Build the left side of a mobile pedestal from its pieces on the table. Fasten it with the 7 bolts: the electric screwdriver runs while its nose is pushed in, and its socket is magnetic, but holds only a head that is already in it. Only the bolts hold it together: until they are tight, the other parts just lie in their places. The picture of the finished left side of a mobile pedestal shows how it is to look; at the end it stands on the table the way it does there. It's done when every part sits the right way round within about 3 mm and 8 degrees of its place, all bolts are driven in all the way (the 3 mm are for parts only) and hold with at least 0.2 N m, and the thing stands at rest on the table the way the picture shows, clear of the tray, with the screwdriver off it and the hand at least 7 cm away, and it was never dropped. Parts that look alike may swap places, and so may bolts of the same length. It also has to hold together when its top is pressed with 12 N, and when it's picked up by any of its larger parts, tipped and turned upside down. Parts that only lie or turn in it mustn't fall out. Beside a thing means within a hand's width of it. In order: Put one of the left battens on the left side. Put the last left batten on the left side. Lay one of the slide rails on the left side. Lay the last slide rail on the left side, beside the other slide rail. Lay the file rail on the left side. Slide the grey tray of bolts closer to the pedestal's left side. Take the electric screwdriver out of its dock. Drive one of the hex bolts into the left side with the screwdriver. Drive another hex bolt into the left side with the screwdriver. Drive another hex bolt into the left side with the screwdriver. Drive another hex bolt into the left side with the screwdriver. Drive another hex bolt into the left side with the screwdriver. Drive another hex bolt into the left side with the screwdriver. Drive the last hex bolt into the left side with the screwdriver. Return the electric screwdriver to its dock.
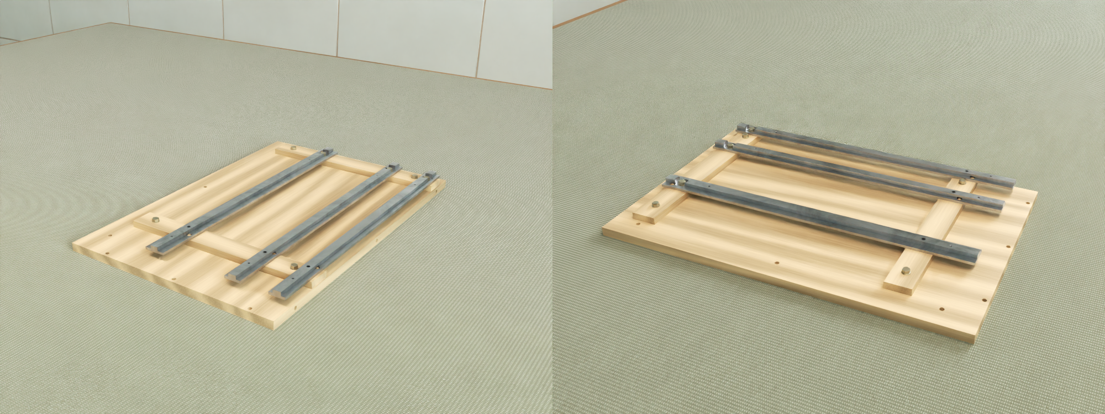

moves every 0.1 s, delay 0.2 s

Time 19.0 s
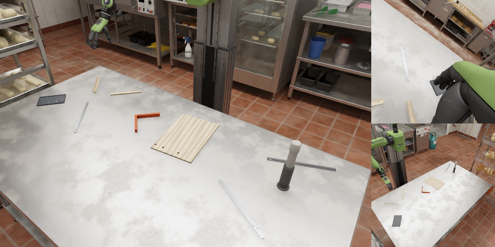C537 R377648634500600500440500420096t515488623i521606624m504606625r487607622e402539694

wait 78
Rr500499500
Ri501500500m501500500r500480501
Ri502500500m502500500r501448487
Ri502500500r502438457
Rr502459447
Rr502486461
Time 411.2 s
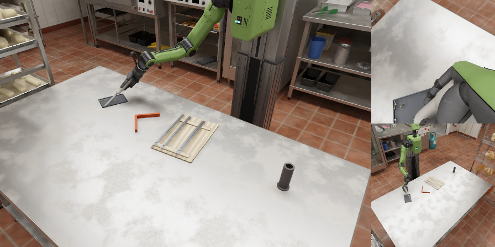C537 R407697596434553446487562578020t516518624i524553625m503554625r490543556e501658645

R505499504500500501500m500489494
R505499505501499501500t500518496m500488494
R504498506501499501500
R503498507501499501500i497493497
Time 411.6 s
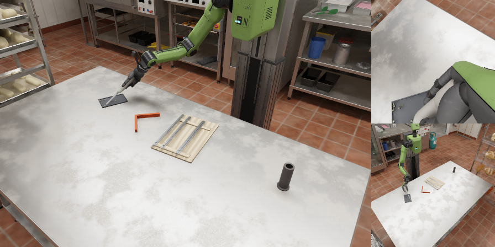C537 R409696598434552446485561578020t517518624i525553626m505554626r490543556e503658648

R502498506501499501500m498487493
R501499505501499501500
Ri498492497
Rm501490495
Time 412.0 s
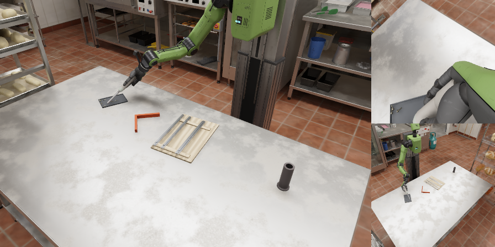C537 R410696601434553446483559579020t516518624i524553625m505554626r490543556e503658651

hold
Rt500518497
Rm500489494
Rt499518496m500488494
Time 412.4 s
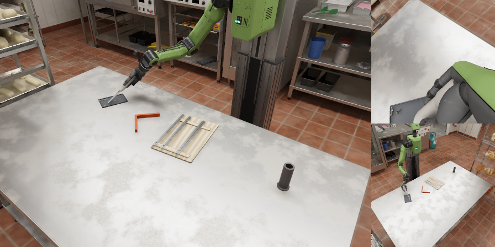C537 R410696601434552446483559579020t516518624i525553625m505554626r490543556e503658652

hold
hold
hold
hold
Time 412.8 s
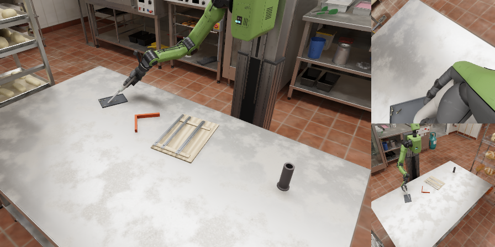C537 R410696601434552446483559579020t516518624i525553625m506554626r490543556e503658652

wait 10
Rt501519496
hold
hold
hold
hold
hold
hold
Ri497492497
hold
R501496500
R501490500e500492500
R500483500i498491496e500483499
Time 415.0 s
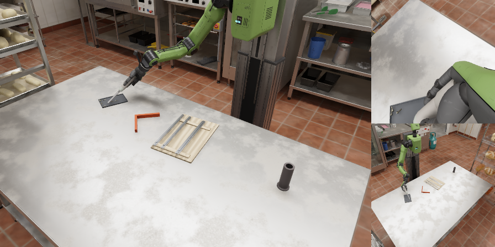C537 R410696601434552446483559579021t516518624i524553626m506554626r490543556e503658652

R500476500e500475499
R501472500e500472499
R501468500i498492497m499488493e500468500
R501466500e501464499
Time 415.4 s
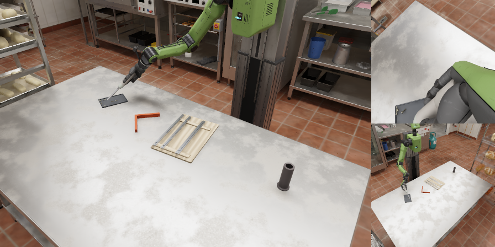C537 R409688601434552446483559579020t516518624i524553625m506554626r490543556e503649652

R500467500e501461499
R500469500i497492497m501488494e502460498
R501473500e503461498
R501479500m500488494e503465498
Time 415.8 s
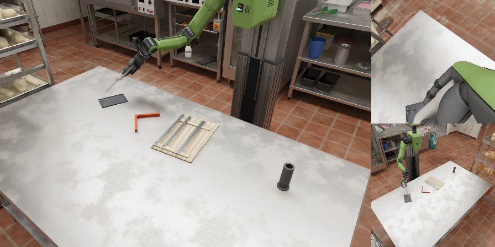C537 R409675601433552447483558579020t516518624i525552625m505554625r490543556e502639652

R501487500e504472498
R501494500e503481498
Rm498487493
hold
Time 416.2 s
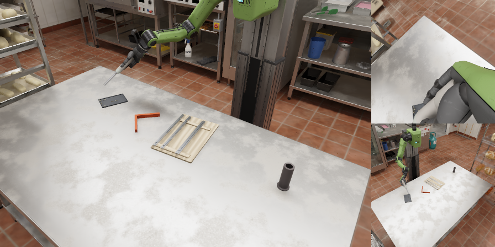C537 R409667601434552446483559579021t516518624i525553626m507555626r490543556e503629652

hold
Rm500488494
hold
hold
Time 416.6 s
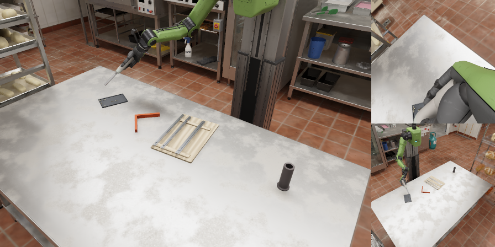C537 R410667601434552446483559579020t516518624i524553626m506554626r490543556e503629652

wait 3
Rm499487493
R501501500
R501507500499501499500i497491496
R502515499498502498500m500488493
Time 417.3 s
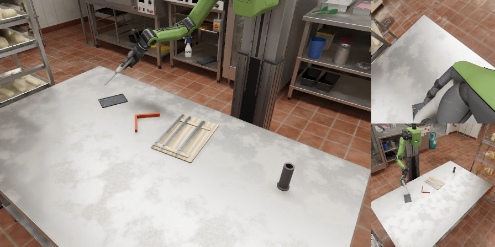C537 R410667601434552446483559579020t516518624i524553626m505554626r490543556e503629652

R502521497496503497500
R502528496495505496500m500488494
R504537495493506495500
R505540495493506495500
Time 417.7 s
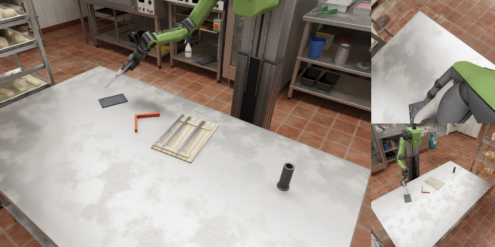C537 R410674601434552446487563577020t515518624i524553625m505554625r490543556e504630648

R505535495494506496500
R504526496495505497500
R504518497497503498500t500519497
R504513499498502498500
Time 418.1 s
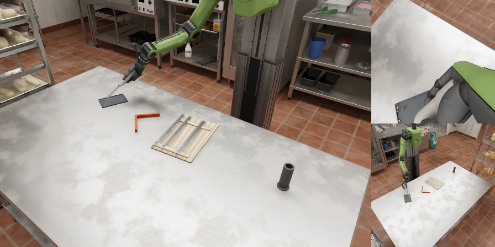C537 R411690599432552448498570571020t515518624i524553625m505554626r490543556e505632642

R503511498498502498500
R502508498
R501503499
hold
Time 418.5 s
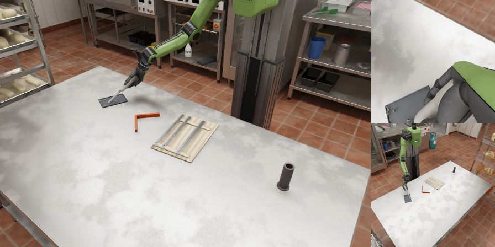C537 R412696598432552448502572569020t515518624i524553625m505554626r490543556e505632639

R501499500
hold
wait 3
Ri498490496
hold
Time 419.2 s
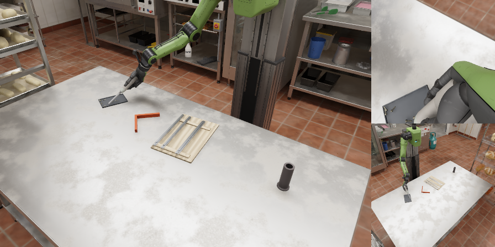C537 R412697598432552448502572569020t515518624i524553625m505554626r490543556e505632639

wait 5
Rm501487493
hold
hold
Rt501519496m497489494
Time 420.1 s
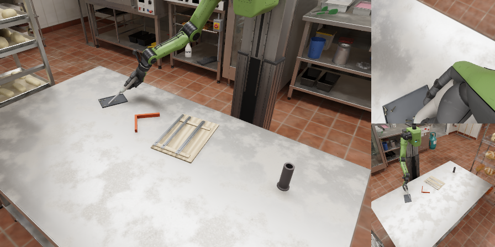C537 R412697598432552448502572569020t515518625i525552625m507555626r490543556e505632639

Rm496488494
Rt502519496m497487493
hold
hold
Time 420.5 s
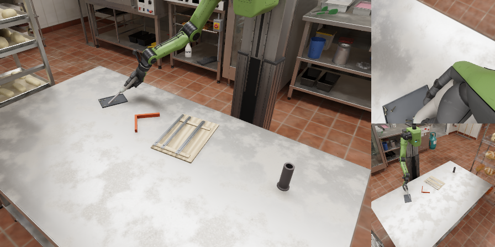C537 R412697598432552448502572569020t515518624i525552625m506555626r490543556e505632639

Ri496491496
hold
Rt502519496
Ri497490496
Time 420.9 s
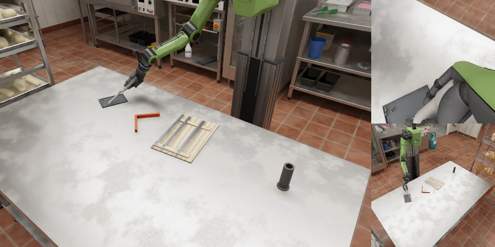C537 R412697598432552448502572569021t515518624i525553625m507555626r490543556e505632639

Rt503519496
hold
hold
R498501498499501500500
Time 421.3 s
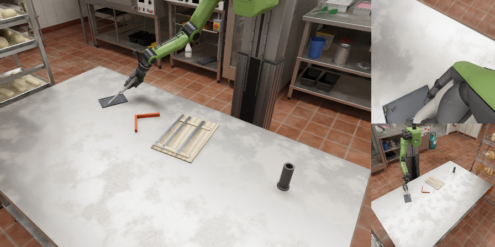C537 R412697598432552448502572569021t516518624i524553626m507555626r490543556e505632639

R496503496498502500500
R495504495498502500500t501519496
R496505496498501500500
R497503497
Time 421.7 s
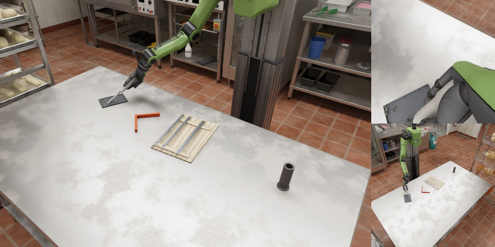C537 R411698597431551448504573568021t516518624i524553626m507555626r490543556e504631637

R498503498
hold
hold
R501500499500501499500
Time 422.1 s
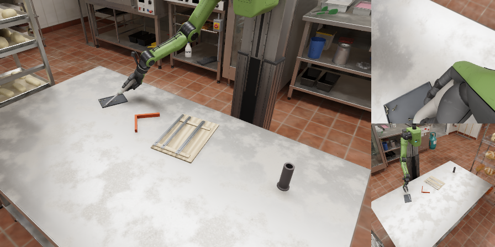C537 R409699596431550448504574567021t516518624i524553626m507555626r490543556e502630634

hold
R501499500500500500500m498487493
hold
hold
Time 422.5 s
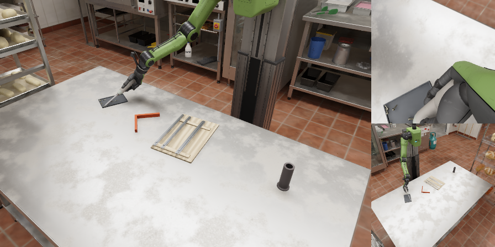C537 R409699596431551448505574567021t516518624i524553626m507555626r490543556e502630634

hold
hold
R500499499
hold
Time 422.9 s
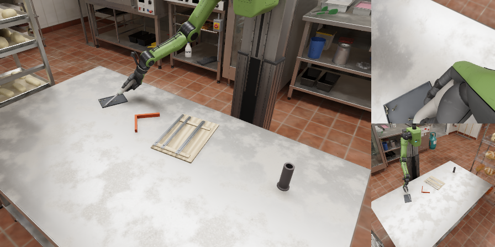C537 R409699596431550448504574567021t516518624i524553626m507555626r490543556e502630634

R501499498
R502499498
hold
Ri497490496
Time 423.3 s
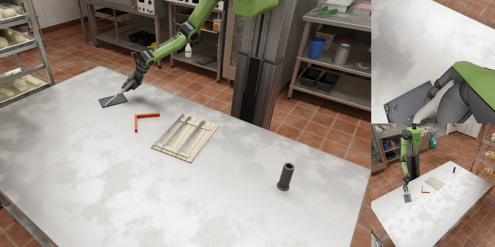C537 R410699595431550448504574567021t516518624i524553626m507555626r490543556e502630634

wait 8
Ri498490496
R500499499
R499499499
R498499498
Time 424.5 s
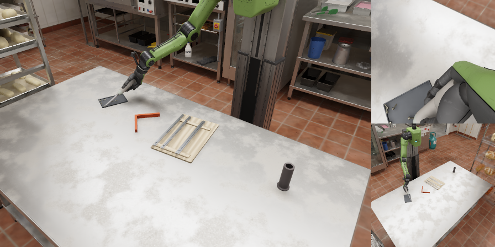C537 R410699595431551448504574567021t516518624i524553626m507555626r490543556e502630634

R498499498m498486492
R499498498501499500500
R499498498
R498498498i497491497m499487493
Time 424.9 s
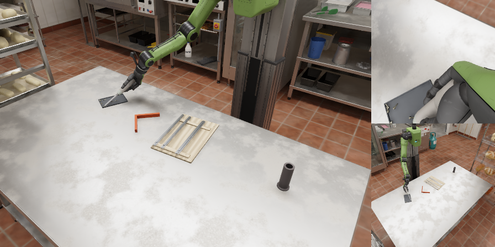C537 R409699595431551448504574567021t516518624i525553625m507555626r490543556e501630633

hold
R499499499
Ri497491496
R499499499500500500500
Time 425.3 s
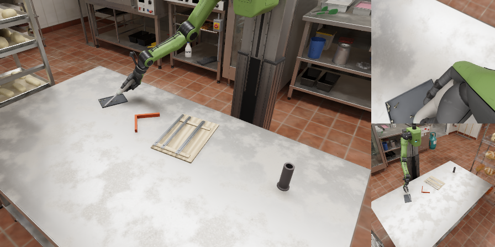C537 R408699595432551448504574567020t516518624i525553626m507555626r490543556e501629633

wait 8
R498499498
R498498498
R498497498
R498496498
